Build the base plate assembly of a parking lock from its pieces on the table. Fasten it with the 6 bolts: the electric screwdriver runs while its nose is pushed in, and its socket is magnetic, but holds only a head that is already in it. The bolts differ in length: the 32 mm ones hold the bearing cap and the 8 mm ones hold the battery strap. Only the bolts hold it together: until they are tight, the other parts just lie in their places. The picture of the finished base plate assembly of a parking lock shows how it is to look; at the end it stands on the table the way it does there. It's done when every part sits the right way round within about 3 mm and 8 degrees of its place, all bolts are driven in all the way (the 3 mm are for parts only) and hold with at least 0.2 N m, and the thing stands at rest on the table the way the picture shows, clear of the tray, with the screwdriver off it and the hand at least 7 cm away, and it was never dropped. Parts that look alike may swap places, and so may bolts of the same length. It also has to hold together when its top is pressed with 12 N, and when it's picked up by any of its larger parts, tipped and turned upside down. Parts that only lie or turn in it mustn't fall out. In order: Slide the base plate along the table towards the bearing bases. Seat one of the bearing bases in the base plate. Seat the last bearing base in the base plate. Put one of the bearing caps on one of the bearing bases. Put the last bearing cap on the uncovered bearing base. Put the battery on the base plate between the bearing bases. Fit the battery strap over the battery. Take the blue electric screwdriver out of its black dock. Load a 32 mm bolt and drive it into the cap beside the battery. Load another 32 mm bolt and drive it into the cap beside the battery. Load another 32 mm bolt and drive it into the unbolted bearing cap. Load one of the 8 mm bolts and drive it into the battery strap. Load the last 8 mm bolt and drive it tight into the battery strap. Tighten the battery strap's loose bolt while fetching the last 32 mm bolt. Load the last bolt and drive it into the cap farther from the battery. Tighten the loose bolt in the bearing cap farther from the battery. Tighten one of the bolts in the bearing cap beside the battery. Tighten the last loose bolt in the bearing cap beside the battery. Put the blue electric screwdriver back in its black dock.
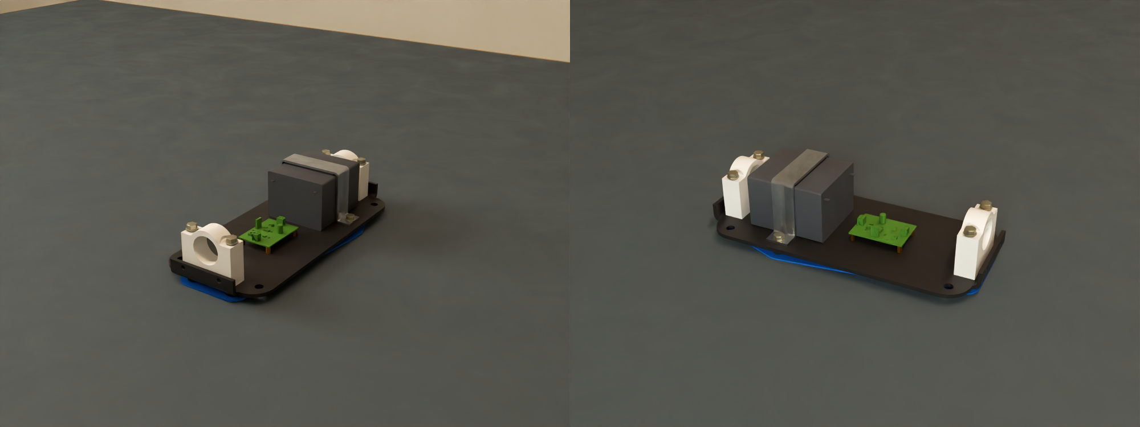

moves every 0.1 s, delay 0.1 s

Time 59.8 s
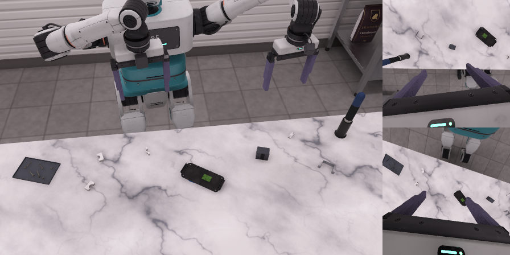C549 R470676439500600500595499531128e404642452 L583687466500600500405500468128e581635539

R510500501499498500500 L507500512500498500500 B500500553
R509500502499497500500 L506500511501497500500 B500500558
R509500502500497500500 L506500511 B500500563
R508500502500498500500 L505500511500498500500 B500500568
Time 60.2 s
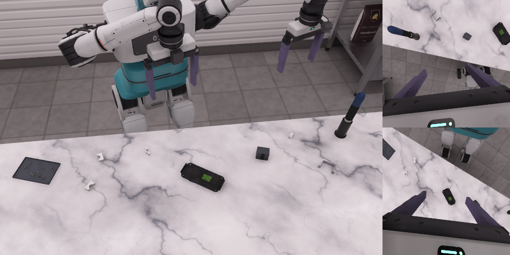C549 R493676444500600500586500551128e426642446 L598687495500600500414500449128e582636566

R507500503500498500500 L504500511500498500500 B500500571
R506499503 L503500510500498500500 B500500574
R506500503500499499500 L501499508500498500500 B500500577
R505500503500499499500 L501499507 B500500579
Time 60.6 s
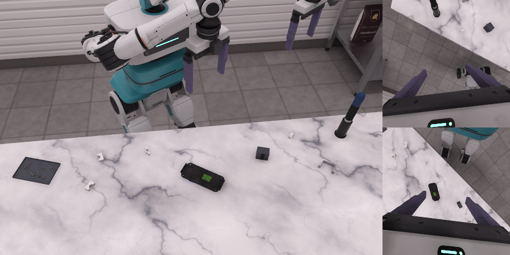C549 R515676454500600500573500568128e445642443 L606687528500600499428500431128e577638590

R503500503500499500500 L501500506501499500500 B500500581
R503500502499499500500 L500500505 B500500582
R502500502 L499500504500499500500 B500500583
R501500502500499500500 B500500583
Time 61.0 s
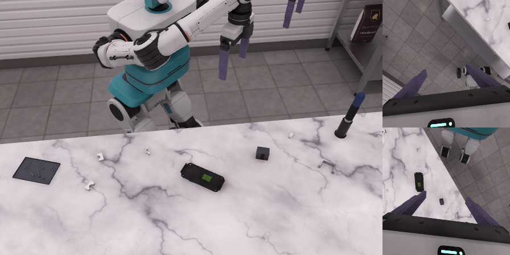C549 R540676476500600500550500587128e480641446 L606687573500600500452500412128e557639627

L500500501 B500500583
R500500499 B500500582
L500500499 B500500580
R499500498500501499500 L501500497 B500500577
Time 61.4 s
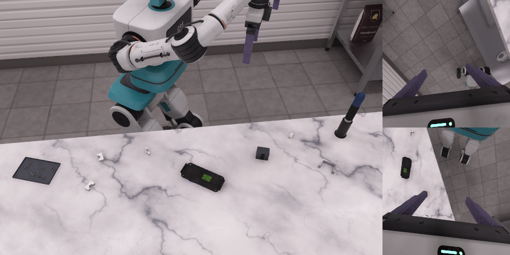C549 R556676499500600500525500597128e505641455 L594687610500600499476500403128e534639650

R498500497 L502500495501501500500 B500500575
R498500496500501500500 L502500495 B500500572
R498500496500501500500 L503499495500502500500 B500500569
R499500495500501500500 L504499494 B500500565
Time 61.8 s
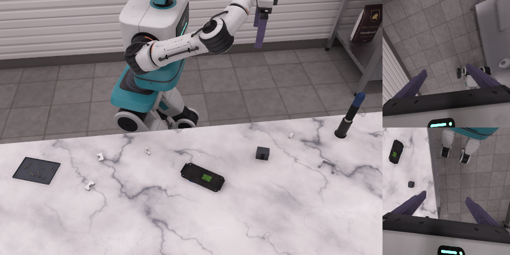C549 R563676518500600500507500600128e520642463 L581687634500600500494500400128e517638660

R499500493500502500500 L505500493500502500500 B500500560
R498500492500502500500 L506500492 B500500555
R498500492500502500500 L507500491500502500500 B500500550
R499500492501502500500 L508500491500502500500 B500500545
